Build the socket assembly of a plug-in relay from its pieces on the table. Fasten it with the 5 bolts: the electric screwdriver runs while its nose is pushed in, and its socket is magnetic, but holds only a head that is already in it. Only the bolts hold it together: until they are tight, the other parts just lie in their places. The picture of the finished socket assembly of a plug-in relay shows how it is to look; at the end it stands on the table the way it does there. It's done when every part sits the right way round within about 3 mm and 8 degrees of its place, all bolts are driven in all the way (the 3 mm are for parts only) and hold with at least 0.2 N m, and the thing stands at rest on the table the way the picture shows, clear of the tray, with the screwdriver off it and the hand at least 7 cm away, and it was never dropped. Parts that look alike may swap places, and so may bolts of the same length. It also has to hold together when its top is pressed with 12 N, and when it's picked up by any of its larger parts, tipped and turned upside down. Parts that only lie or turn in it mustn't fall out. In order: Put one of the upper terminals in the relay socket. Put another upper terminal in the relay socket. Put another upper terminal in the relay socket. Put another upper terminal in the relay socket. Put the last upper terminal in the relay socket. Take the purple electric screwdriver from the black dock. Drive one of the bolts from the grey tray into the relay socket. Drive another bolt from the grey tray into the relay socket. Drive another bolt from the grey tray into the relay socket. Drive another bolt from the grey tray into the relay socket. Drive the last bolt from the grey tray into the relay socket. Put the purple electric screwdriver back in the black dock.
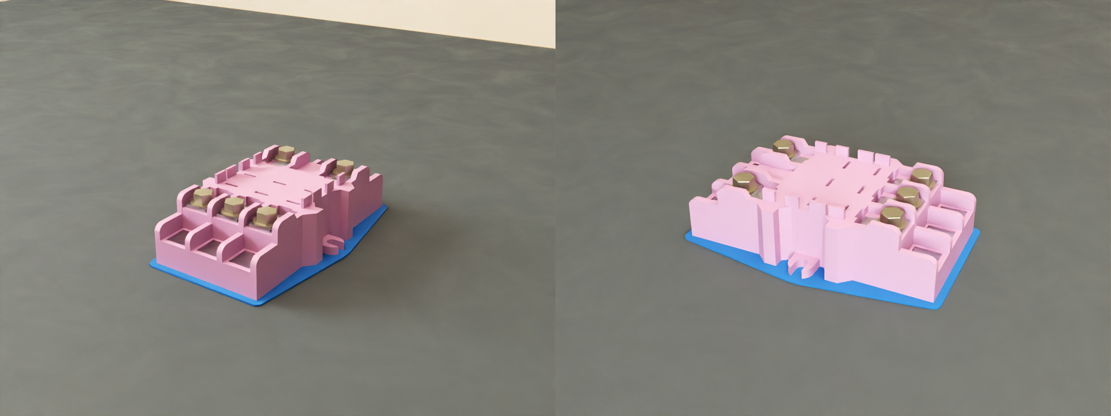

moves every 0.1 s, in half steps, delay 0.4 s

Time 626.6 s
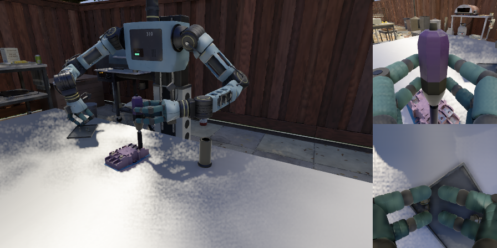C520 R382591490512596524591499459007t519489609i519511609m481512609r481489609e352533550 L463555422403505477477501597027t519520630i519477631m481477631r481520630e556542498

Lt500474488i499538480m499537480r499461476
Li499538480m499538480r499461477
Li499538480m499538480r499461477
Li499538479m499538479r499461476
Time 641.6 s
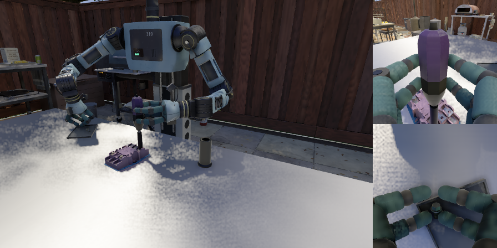C520 R378593493506596526598499482007t519489609i519511609m481512609r481489609e350532552 L463555422403504476476502597027t519520630i519477631m481477631r481520630e542555506

Rr500499501
hold
hold
hold
hold
hold
hold
hold
hold
Rr500499501
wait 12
Li501538480
Rr500498501 Li501538480
Li501538480
Li501538480
Li501538480r501461475
Li501538480
Li501538480
Li501538480m501538480
Li501538480m501538480
R502500501r500499502 Li501538480m501538480
Li501538480m501538480
R503502499500502500500 Li501538480m501538480r501461475
Li501538480m501538480r501461475
Rr500499501 Li501538480m501538480r501461475
Li501538480m501538480r501461475
Li501538480m501538480r501461475
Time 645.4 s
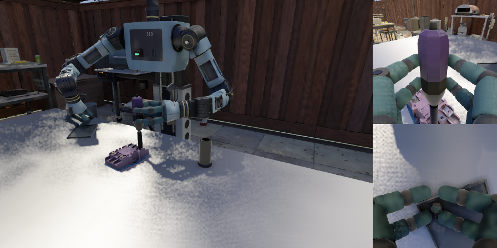C520 R378593493505596526598499482007t519489609i519511609m481512609r481488610e350532552 L463555422403504476476502597027t519520630i519477631m481477631r481520630e542555506

Li501538480m501538480r501461475
R502500501r500499500 Li501538480m501538480r501461475
Li501538480m501538480r501461475
Li501538480m501538480r501461475
R502502501 Li501538480m501538480r501461475
Li501538480m501538480r501461475
Rr500501500 Li501538480m501538480r501461475
Rt500505500i500495500m500495500r500505500 Li501538480m501538480r501461475
Li501538480m501538480r501461475
Rt500505499i500495500m500495500r500505500 Li501538480m501538480r501461475
Ri500498500m500499500r500501500 Lt499474487i501538480m501538480r501461475
Rt500501498i500498498m500498498r500502498 Li501538480m501538480r501461475
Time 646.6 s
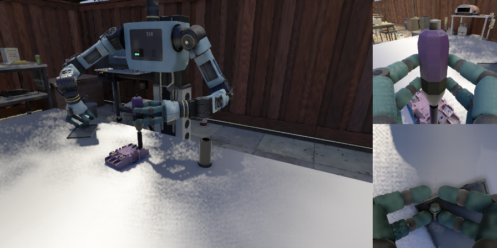C520 R379594493506596526598499482007t519489609i519511609m481512609r481488609e350532551 L463555422403505476476502597027t519520630i519477631m481477631r481520630e542555506

Rt500502498i500497497m500497497r500503497 Li501538480m501538480r501462475
Lt500475488i501538480m501538480r501462476
Rt500503499i500497498m500496498r500504498 Li501539480m501538480r501462476
Li501539480m501538480r501462476
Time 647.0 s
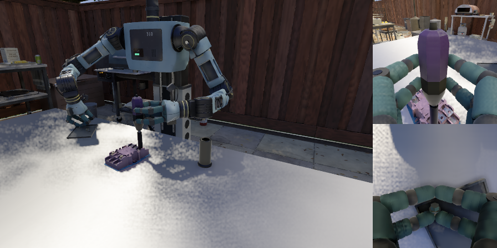C520 R379594493506596526598499482000t519493609i519507609m481508609r481492609e350532551 L463555422403504476476502597027t519520630i519477631m481477631r481520630e542555506

Rt500502499 Li501539480m501538480r501462476
Li501539479m501538480r501462476
Li501539479m501538480r501462476
Re507512504 Li501539479m501538480r501462476
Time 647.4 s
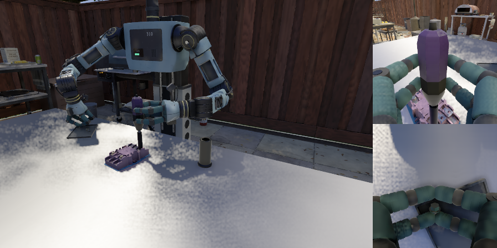C520 R379594493506596526598499482000t519494608i519506608m481507607r481493607e351533551 L463555422403505476476501597027t519519630i519476631m481477631r481520630e542555506

Li501539479m501538480r501462476
Li501539479m501538480r501462476
Li501539479m501538480r501462476
Li501539479m501538480r501462476
Li501539479m501539480r501462476
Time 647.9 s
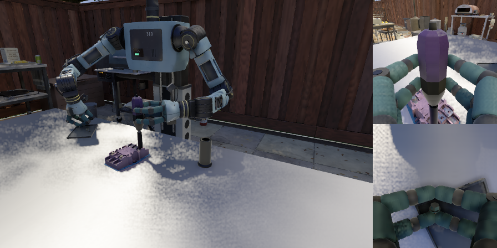C520 R379594493506596526598499482000t519494609i519506608m481506608r481493608e351533552 L463555422403504476476501597027t519519630i519476631m481477631r481520630e542555506

Li501539479m501538480r501462476
Li501539479m501539479r501462476
Li501539479m501539479r501462476
Li501539479m501539479r501462476
Li501539479m501539479r501462476
Li501539479m501539479r501462476
Li501539479m501539479r501462476
Li501539479m501539479r501462476
Li501539479m501539479r501462476
Li501539479m501539479r501462476
Li501539479m501539479r501462476
Li501539479m501539479r501462476
Li501539479m501539479r501462476
Li501539479m501539479r501462476
Li501539479m501539479r501462476
Li501539479m501539479r501462476
Li501539479m501539479r501462476
Li501539479m501539479r501462476
Li501539479m501539479r501462476
Li501539479m501539479r501462476
Li501539479m501539479r501462476
Li501539479m501539479r501462476
Li501539479m501539479r501462476
Li501539479m501539479r501462476
Li501539479m501539479r501462476
Li501539479m501539479r501462476
Li501539479m501539479r501462476
Li501539479m501539479r501462476
Li501539479m501539479r501462476
Li501539479m501539479r501462476
Li501539479m501539479r501462476
Li501539479m501539479r501462476
Li501539479m501539480r501462477
Li501539479m501539480r501462477
Li501539479m501539479r501462477
Li501540479m501539479r501462477
Li501540479m501539479r501462477
Li501540479m501539479r501462477
Li501540479m501539479r501462477
Li501540479m501539479r501462477
Li501540479m501539479r501462477
Li501540479m501539479r501462477
R502502501504508500500 L502496501t500475489i501540479m501539479r501462477
R504502502507518499500 L502486501i501540479m501539479r501462477
R504502500510532498500 L502476501i501540479m501539479r501462477
R505502498509542496500 L499468502i501540479m501539479r501462477
R505500498509548496500 L501460503i501539479m501539479r501462477
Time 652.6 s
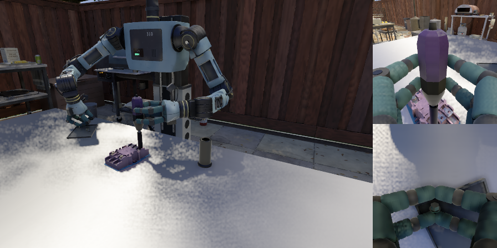C520 R379594493506596526598499481000t519494609i519506608m481506608r481493608e351534552 L463555422403505476476501597027t519519630i519476631m481477631r481519630e542555506

R506500501506550496500 L500462504i501540479m501539479r501463477
R505502498505550498500 L498462504500502500500i501540479m501539479r501463477
R505502498504550497500 L493462505499504497500i501540479m501539479r501463477
R504502497504550497500 L471468517500518491500i501540479m501539479r501463477
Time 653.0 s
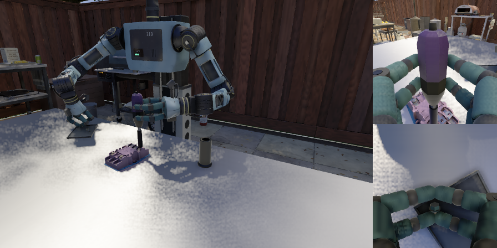C520 R380594492512595529593499463000t519494609i519506608m481506608r481493608e352535551 L463551422403505476476501597027t519519630i519476631m481477631r481519630e544554505

R505504498502550496500 L445480532501534480500i501540479m501539479r501463477
R504504497501552498500 L418494554501550471500i501540479m501539479r501463477
R504504497501550498500 L405506570500560464500i501540479m501539479r501463477
R503504499501546498500 L402516585496564460500i501540479m501539479r501463477
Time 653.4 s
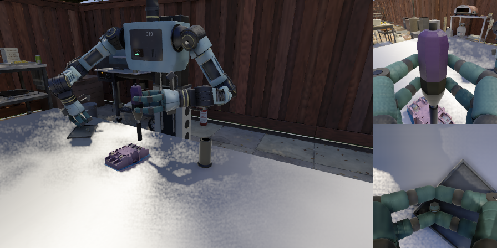C520 R381593492522594527578499438000t519494609i519506608m481506608r481493608e353536552 L462545422403506478478501598027t519519630i519476631m481477631r481519630e546552504

R503504499501538498500 L405520588492566458500i501540479m501539479r501463477
R502504501501524498500t500501499i500498499m500498499r500502499 L410522596487564460500i501540479m501539479r501463477
R501504503502512496500t500498500i500501500m500501500r500499500 L415522600486564461500i501540479m501539479r501463477
R500502504507504486500t500496500i500503501m500503501r500497501 L419520609483566464500i501540479m501539479r501463477
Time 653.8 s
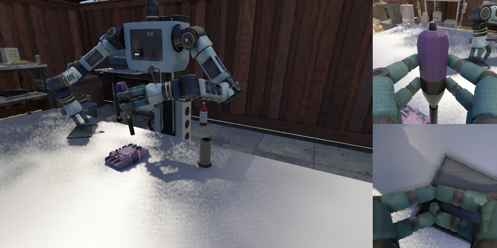C520 R381593491530594519557499418000t519494609i519506608m481506608r481493608e353537556 L448545432403522507508502600027t519519630i519476631m481477631r481519630e547548490

R500498504514502473500 L425518615479568467500i501540479m501539479r501463477
R501496503517500462500m500503502r500497502 L433518621474570471500i501540479m501539479r501463477
R504494502518500460500m500503502r500497502 L442520625473574475500i501540479m501539479r501463477
R504494502517500462500 L454524629469578477500i501540479m501539479r501463477
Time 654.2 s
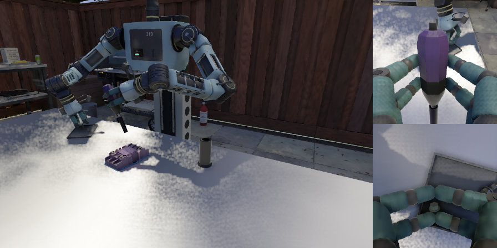C520 R381593490533593516545499411000t519493609i519507609m481507607r481493607e353538558 L433550449420545539545502589027t519519630i519476631m481477631r481519630e538544473

R504496502515500467500t500504500i500495500m500497502r500503502 L467526629467580481500i501540479m501539479r501463477
R504498502509500478500t500505500 L478530626467582485500i501540478m501539479r501463477
Rt500505500m500496501r500504501 L487532621467582490500i501540478m501539479r501463477
Rt500500499i500499498m500500499r500500499 L497532611467584494500i501540478m501539479r501463477e403470495
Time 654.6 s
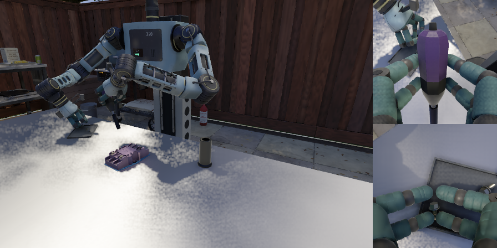C520 R382593490549584523544499410003t519490609i519509609m481509608r481491608e354539555 L423554467446562557574502567027t519519630i519476631m481477631r481519630e519542463

Rt500500497i500497496m500498497r500502497 L507530600467586499500i501540479m501539479r501463477e414458487
Rt500501498 L517530585470586502500i501540478m501539479r501463477e424450486
Rt500501499 L522532572472586506500i501540478m501539479r501463477e430452491
Rm500498499r500502499 L523532557473586509500i501540478m501539479r501463477e437452495
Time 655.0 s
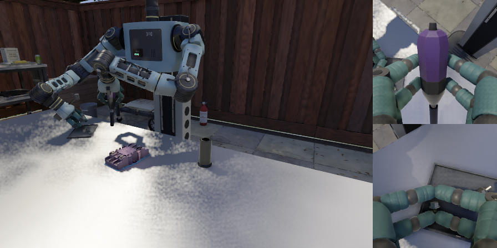C520 R382592490561574528544498410000t519494610i519507610m481507609r481493609e356539551 L419561491488579560598502518027t519519630i519476631m481477631r481519630e500540461

L521530542476586512500i501540478m501539479r501463477
L518530532477586515500i501540478r501463477e452460502
L511530522479584519500i501540478r501463477e458458499
L502534510484576519500i501540478r501463477
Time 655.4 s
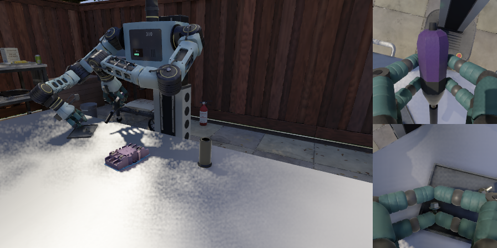C520 R382592491561574529544498410000t519493608i519506608m481507607r481493607e356539551 L421566504512588546596502472027t519519630i519476631m481477631r481519630e486533459

L489536499487564516500i501540478m501539478r501463477
L483528494494544512500i501540478m501539478r501463477
L480518492i501540478m501539478r501463477
L479510489498508504500t500476489i501540478r501463477
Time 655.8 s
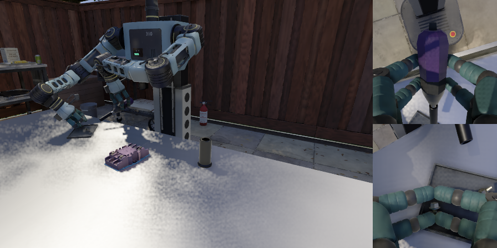C520 R382592491561574529544498410000t519493608i519506608m481507607r481493607e356539551 L424573510522595520564501423027t519519630i519476631m481477631r481519630e477526459

L476508490499502502500i501540478m501539478r501463477
L476506490i501540478m501539478r501463477
L480506492i501540478m501539478r501463477
L488502494499500502500i501540478m501539478r501463477
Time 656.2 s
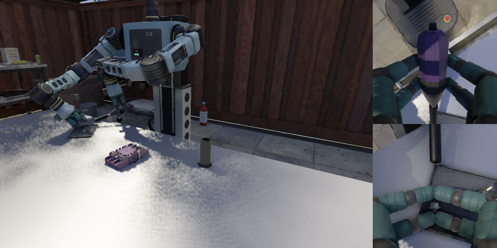C520 R382592491561574529544498410000t519493608i519506608m481507607r481493607e356539551 L421579509520597511543501410027t519519630i519476631m481477631r481519630e473524460

Li501540478m501539478r501463477
Li501540478m501539478r501463477
Li501540478m501539478r501463477
Li501540478m501539478r501463477
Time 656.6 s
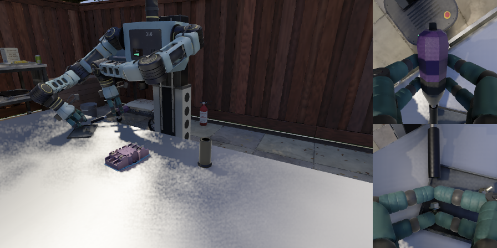C520 R382592491561574528544498410000t519493608i519506608m481507607r481493607e356539551 L417580507520597511543501410027t519519630i519476631m481477631r481519630e470524462

Li501540478m501539478r501463477
Li501540478m501539478r501463477
Li501540478m501539478r501463477
Li501540478m501539478r501463477
Li501540478m501539478r501463477
Li501540478m501539478r501463477
Li501540478m501539478r501463477
Li501540478m501539478r501463477
Li501540478m501539478r501463477
Li501540478m501539478r501463477
Li501540478m501539478r501463477
Li501540478m501539478r501463477
Li501540478m501539478
Li501540478m501539478
Li501540478m501539478
Li501540478m501539478
Li501540478m501539478
Li501540478r501463478
Li501540478r501463478
Li501540478r501463478
Li501540478r501463478
Li501540478r501463478
Li501540478r501463478
Li501540478r501463478
Li501540478r501463478
Li501540478r501463478
Li501540478r501463478
Li501540478m501539478r501463478
Li501540478m501539478r501463478
Li501540478m501539478r501463478
Li501540478m501539478r501463478
Li501540478m501539478r501463478
Li501540478m501539478r501463478
Li501540478m501539478r501463478
Li501540478m501539478r501463478
Li501540478m501539478r501463478
Li501540478m501539478r501463478
Li501540478m501539478r501463478
Li501540478m501540478r501463478
Li501540478m501540478r501463478
Li501540478m501539478r501463478
Li501540478m501539478r501463478
Lt500476490i501540478m501540478r501463478
Li501540478m501540478r501463478
Li501540478m501540478r501463478
Li501540478m501539478r501463478
Li501540478m501539478r501463478
Li501540478m501539478r501463478
Li501540478m501539478r501463478
Li501540478m501539478r501463478
Li501540478m501540478r501463478
Li501540478m501540478r501463478
Li501540478m501539478r501463478
Li501540478m501539478r501463478
Li501540478m501540478r501463478
Li501540478m501540478r501463478
Li501540478m501540478r501463478
Li501540478m501540478r501463478
Li501540478m501540478r501463478
Li501540478m501540478r501463478
Li501540478m501540478r501463478
Li501540478m501540478r501463478
Li501540478m501540478r501463478
Li501540478m501540478
Li501540478m501540478
Li501540478m501540478
Li501540478m501540478
Li501540478m501540478
Li501540478m501540478
Li501540478m501540478
Li501540478m501540478
Lm501540478
Lm501540478
Lm501540478
Lm501540478
Lm501540478
Lm501540478
Lm501540478
Lm501540478r501463479
Lm501540478r501463479
Lm501540478
Lm501540478
Lm501540478
Lm501540478
Lm501540478
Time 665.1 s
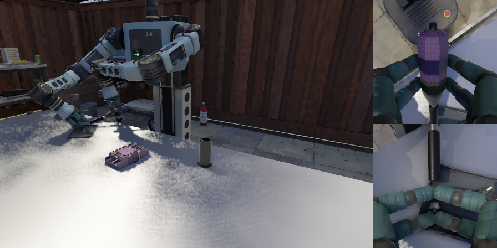C520 R382592491561574528544498410000t519493608i519506608m481507607r481493607e356539551 L416580507519598510543501409027t519520630i519476631m481477631r481520630e470524462

Lm501540478
Lm501540478
Lm501540478
Lm501540478
Lm501540478
Lm501540478
Lm501540478
Lm501540478
Lm501540478
Lm501540478
Lm501540478
Li501540477r501463478
Li501540477r501463478
Lm501540478
Lm501540478
Lm501540478
Lm501540478
Lm501540478r501463479
Lm501540478r501463479
Lm501540478
Lm501540478
Li501540478m501540478
Li501540478m501540478
Lm501540478
Lm501540478
Lm501540478
Lm501540478
Lm501540478
Lm501540478
Lm501540478
Lm501540478
Lm501540478
Lm501540478
Lm501540478
Lm501540478
Lm501540478
L500498500
L493496496501498498500
L487496495503498495500
L480494494503496495500
L480496494r501463479
L480498494501498498500r501463479
L483500494r501463479
L485502494r501463479
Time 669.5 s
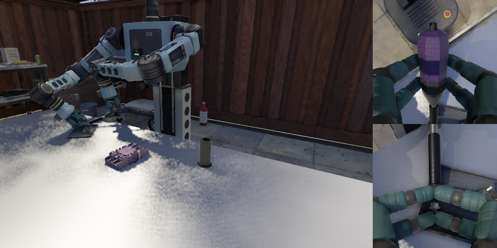C520 R382592491561574528544498410000t519493608i519506608m481507607r481493607e356539551 L415580506521597511543501410027t519520630i519477631m481477631r481520630e469523463

L488502496r501463479
L491500495r501463479
L493500496r501463479
L494498495r501463479
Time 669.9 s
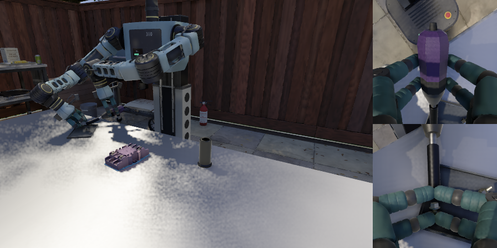C520 R382592491561574528544498410000t519493608i519506608m481507607r481493607e356539551 L411580505523597512544501410027t519520630i519477631m481477631r481520630e466523465

L492500494r501463479
L490500493i501540477m501539477r501463478
L490500493i501540477m501540477r501463478
L490500493r501463479
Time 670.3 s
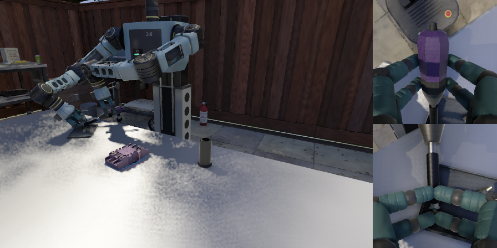C520 R382592491561574528544498410000t519493608i519506608m481507607r481493607e356539551 L409581504523597512544501410027t519520630i519477631m481477631r481520630e465523466

L492500494m501539478r501463479
L493500496m501539478r501463479
L495500497m501539478
L496498498i501540478m501539478r501463479
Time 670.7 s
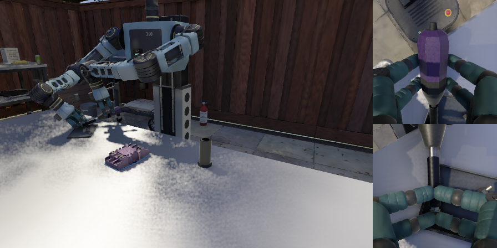C520 R382592490561574528544498410000t519493608i519506608m481507607r481493607e356539551 L408581503523596512544501410027t519520630i519477631m481477631r481520630e464522467

L499498497i501540478m501539478
L504496500m501539478
L507496504m501539478r501463479
L507496504i501540478m501539478r501463479
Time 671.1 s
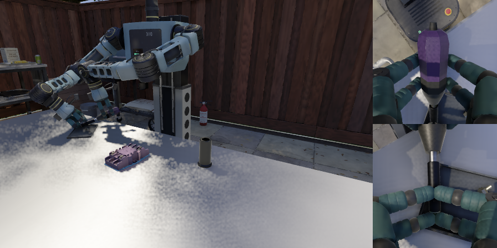C520 R382592490561574528544498410000t519493608i519506608m481507606r481493607e356539551 L407582503523597512544501410027t519520630i519477631m481477631r481520630e464522467

Li501540478m501539478
Lm501539478
Li501540478m501539478
Li501540478m501539478
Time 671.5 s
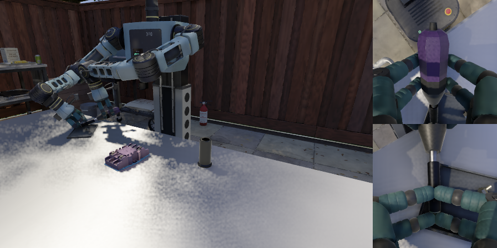C520 R382592490561574528544498410000t519493608i519506608m481507606r481493607e356539551 L407581503523597512544501410027t519520630i519477631m481477631r481520630e464522467

Li501540478m501539478
Li501540478m501539478
Li501540478m501539478
Li501540478m501539478
Li501540478m501539478
Li501540478m501539478
Li501540478m501539478
Li501540478m501539478
Li501540478m501539478
Li501540478m501539478
Li501540478m501539478
Li501540478m501539478
Li501540478m501539478
Li501540478m501539478
Li501540478m501539478
Li501540478m501539478
Li501540478m501539478
Li501540478m501539478
Li501540478m501539478
Li501540478m501539478
Li501540478m501539478
Li501540478m501539478
Li501540478m501539478
Li501540478m501539478
Li501540478m501539478
Li501540478m501539478
Li501540478m501539478
Li501540478m501539478
Li501540478m501539478
Li501540478m501539478
Li501540478m501539478
Li501540478m501539478
Li501540478m501539478
Li501540478m501539478
Li501540478m501539478
Li501540478m501539478
Li501540478m501539478
Li501540478m501539478
Li501540478m501539478
Li501540478m501539478
Li501540478m501539478
Li501540478m501539478
Li501540478m501539478
Li501540478m501539478
Li501540478m501539478
Li501540478m501539478
Li501540478m501539478
Li501540478m501539478
Li501540478m501539478
Rt500498500i500501500m500502501r500499501 Li501540478m501539478
Rt500494501i500506501m500506502r500494502 Li501540478m501539478
Rt500493501i500509501m500508503r500492502 Li501540478m501539478
Rt500494501m500507502r500492502 Li501540478m501539478r501463479
Rm500507502r500493502 Li501540478m501539478r501463479
Rm500506502r500494502 Li501540478m501539478r501463479
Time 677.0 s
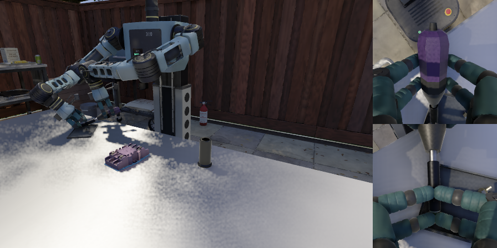C520 R382592491561574528544498410000t519492608i519507608m481507607r481493607e356539551 L407581503523597512544501410027t519520630i519477631m481477631r481520630e464523467

Rr500495503 Li501540478m501539478r501463479
Rm500504503 Li501540478m501539478r501463479
R499500502r500496503 Li501540478m501539478r501463479
R496496500 L504494502i501540478m501539478r501463479
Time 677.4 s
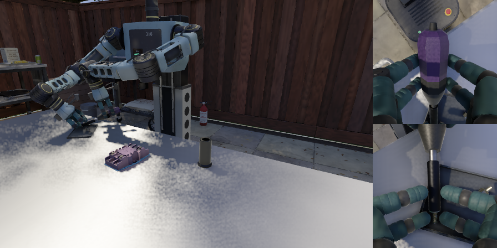C520 R382592491561574528544498410013t519485609i519515609m481514608r481486608e356539551 L407581503523597512544501410027t519520630i519477631m481477631r481520630e464523467

R492486498502496501500r500496503 L511486505500498500500i501540478m501539478r501463479
R492478494499486502500m500500501r500498501e494482477 L519478512501496498500i501540478m501539478r501463479
R500474491496462507500t500502498i500497498m500496497r500503498e492464455 L526468520504488497500i501540478m501539478r501463479
R511476488492436512500t500503498i500495497m500494496r500506496e491448435 L533464528505476494500i501540478m501539478r501463479
R518482487488416514500r500505497e496442424 L537462537508460488500i501540478m501539478r501463479e518504487
R520490488484406514500i500497499r500503499e503442425 L539464543512446486500i501540478m501539478r501463479
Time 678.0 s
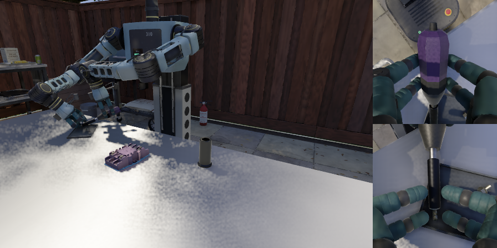C520 R381591490560574529545499410014t519485609i519515609m481518610r481484609e356539551 L408581503523597512545501411027t519520630i519477631m481477631r481520630e464522467

R520496488482402513500t500502500m500498500r500502500e508444432 L537462546515434483500i501540478m501539478r501463479
R520500488478400511500i500499500r500502500 L534464542520426483500i501540478m501539478r501463479
R521500486478400507500i500499500m500498500 L530464533522422484500i501540478m501539478r501463479
R521502481478400504500t500501500i500498500r500502500e516480465 L527464521525422486500i501540478m501539478r501463479
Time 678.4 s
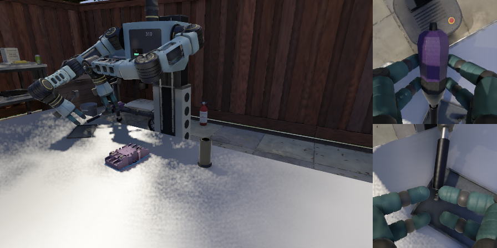C520 R382587488545578543570498429008t519487608i519511607m481513607r481487607e354532542 L413575508524595518555502417027t519520630i519477631m481477631r481520630e467523464

R523502481478400500500t500502500m500498500 L524466506526422489500i501540478m501539478r501463479
R522502480479400498500t500499501i500502502m500501502r500498502 L525466490529422492500i501540478m501539478r501463479
R523504478479402493500r500498502 L525464473530422495500i501540478m501539478r501463479
R521508477480404492500i500503502r500498502 L529462457532422499500i501540478m501539478r501463479
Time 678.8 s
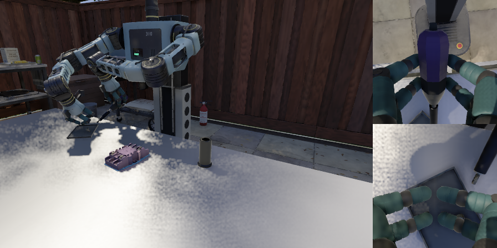C520 R385587486511586549598498481005t519489608i519510607m481511607r481490607e356524532 L418569516521590537585502447027t519520630i519477631m481477631r481520630e474527462

R520512479481408488500m500501501 L531462435533424501500i501540478m501539478r501463479
R516518481486418488500t500500501 L533466418533426506500i501540478m501539478r501463479
R508522488491442491500 L536466404533428510500i501540478m501539478r501463479
R501522494494466495500 L541468398533430515500i501540478m501539478r501463479
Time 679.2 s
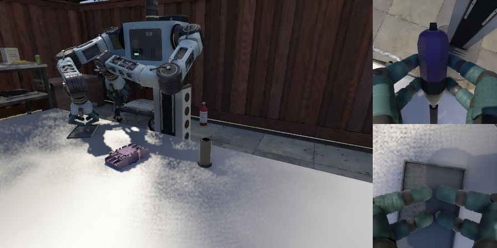C520 R388588482485592536591499541005t519489608i519510608m481511608r481489608e357522528 L422563515503582557600502492027t519520630i519477631m481477631r481520630e489532457

R498516499496484498500 L545468391534434517500i501540478r501463479
L549470388532440521500i501540478r501463479
L552472385528444524500i501540478m501539478r501463479
L557476385525448526500i501540478m501539478r501463479e615446543
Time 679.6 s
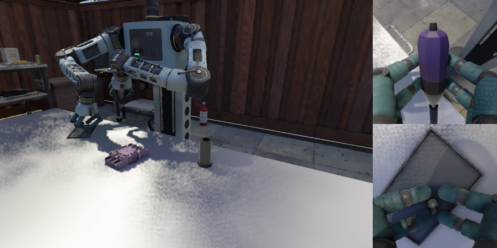C520 R391591479478596518560499580007t519488609i519511609m481511609r481489609e357521528 L426557503471569567593502537027t519520630i519477631m481477631r481520630e515534456

L558478384524452528500i501540478m501539478r501463479
L557480381521454529500i501540478m501539478r501463479
L557482381519454532500i501540478m501539478r501463479
L560486383517456533500i501540478m501539478r501463479e545482543
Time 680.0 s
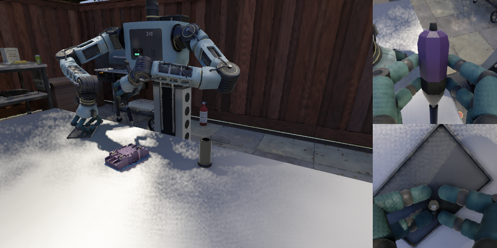C520 R391593478477596515554500584007t519488609i519511609m481511609r481489609e356521529 L434551483439550562572502570027t519520630i519477631m481477631r481520630e542529463

L565488387515456537500i501540478m501539478r501463479e535512554
L571490393514456539500i501540478r501463479e522550567
Re499494497 L575494394512454542500i501540478r501463479e504584583
L576500400508454540500i501540478r501463479e483606590
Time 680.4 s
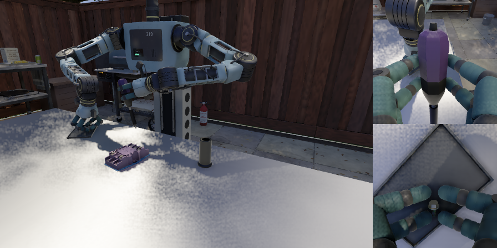C520 R391593478477596515555500584007t519488609i519511609m481511609r481489609e356521529 L443546462417531546549501587027t519520630i519477631m481477631r481520630e557520470

L573508411505456539500i501540478r501463479e464610587
L561516430504462531500i501540478r501463479e451600574
L542524454503472524500i501540478r501463479e447580554
L522526475502484517500i501540478r501463479e455560535
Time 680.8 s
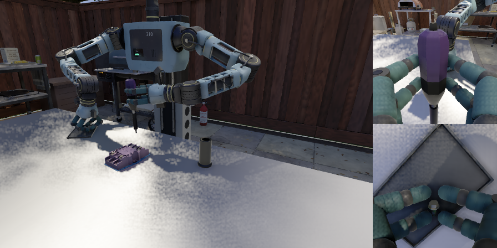C520 R391593478477596515555500584007t519488609i519511609m481511609r481489609e356521529 L455544442403507524524502597027t519520630i519477631m481477631r481520630e562525481

L509518491i501540478r501463479
Li501540478r501463479
Li501540478r501463479
L498498504500498500500i501540478r501463479
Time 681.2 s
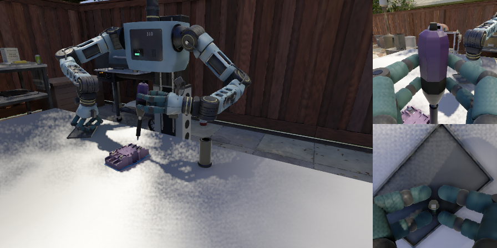C520 R391593478477596515555500584007t519488609i519511609m481511609r481489609e356520529 L466546428401488501501502600027t519520630i519477631m481477631r481520630e555542494

Li501540478r501463479
L498498504i501540478r501463479
Li501540478r501463479
Li501540478r501463479
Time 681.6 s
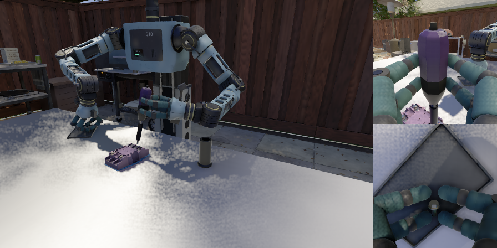C520 R391593478477596515555500584007t519488609i519511609m481511609r481489609e356521529 L468548426401484498498501600027t519520630i519477631m481477631r481520630e552546496

Li501540478r501463479
Li501540478r501463479
Li501540478r501463479
Li501540478r501463479
Li501540478r501463479
Li501540478r501463479
Li501540478r501463479
Li501540478r501463479
Li501540478r501463479
Li501540478r501463479
Lr501463479
Lr501463479
Lr501463479
Lr501463479
Lr501463479
Lr501463479
Li501540477m501539477r501463478
Li501540477m501539477r501463478
Li501540478m501539478r501463479
Li501539478m501539478r501463479
Li501539478m501539478
Li501539478m501539478
Li501539478m501539478
